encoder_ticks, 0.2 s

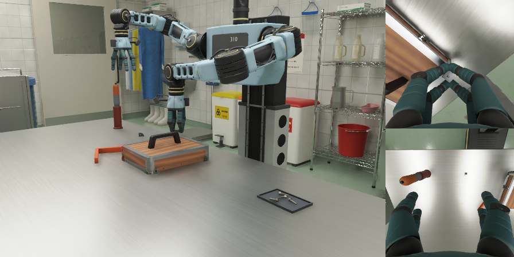R joints 25 114 -15 113 -66 92 105, 351 -436 306, 0 0 -100, 0 100 0, 112, tips 19 -66 131, 19 66 131, -19 66 131, -19 -66 131. L joints 75 5 -95 101 -106 86 -42, 322 -76 80, 0 0 -100, -76 -65 0, 0, tips 19 4 131, 19 -7 131, -19 -5 131, -19 5 131. Torso joints 673. Base. Camera 1092 961 366, -62 -76 -22, -77 63 -1
2337,3343,1873,3339,1301,3094,3247,112,19,-66,131,19,66,131,-19,66,131,-19,-66,131,2900,2100,963,3199,844,3032,1573,0,19,4,131,19,-7,131,-19,-5,131,-19,5,131,673,0,0,2048

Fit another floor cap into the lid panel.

2337,3343,1873,3338,1301,3094,3247,112,19,-66,131,19,66,131,-19,66,131,-19,-66,131,2894,2101,955,3197,836,3024,1573,0,19,4,131,19,-6,130,-19,-3,130,-19,3,130,673,0,0,2048
